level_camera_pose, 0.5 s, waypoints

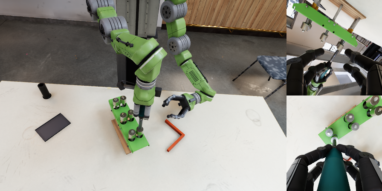R 31 528 384, -1 100 0, 12 1 99, 7, tips 19 -11 146, 18 12 145, -18 12 145, -18 -12 145. L 170 675 509, -88 0 -48, 42 50 -76, 42, tips 18 29 147, 18 -29 147, -18 -29 146, -18 29 147. Base. Camera 1591, 5 75 66, 100 -7 0
R508632346499600500512501599007t500500500i500500500m500500500r500500500 L543669377412500452542550424042t500500500i500500500m500500500r500500500 B500500500

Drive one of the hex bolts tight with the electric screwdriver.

R508632346499600499512501599000t498520489i505474486m505472484r505526485 L542669377412500452542550424042t500499500m500499500r500501500
